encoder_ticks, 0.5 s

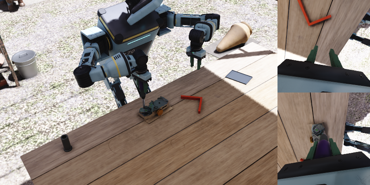R joints 122 43 -81 118 -85 99 155, 443 -175 180, 0 -1 -100, -99 -17 0, 36. L joints 119 45 -78 112 94 -100 -13, 472 198 182, 0 0 -100, -99 -16 0, 39. Torso joints 360. Base. Camera 1669 -934 1288, -68 40 -62, 56 82 -8
3433,2540,1123,3385,1084,3170,3813,36,3405,2558,1159,3323,3114,905,1898,39,360,0,0,2048

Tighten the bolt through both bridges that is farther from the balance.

3454,2534,1142,3379,1115,3190,3817,27,3405,2559,1160,3324,3114,905,1899,39,360,0,0,2048
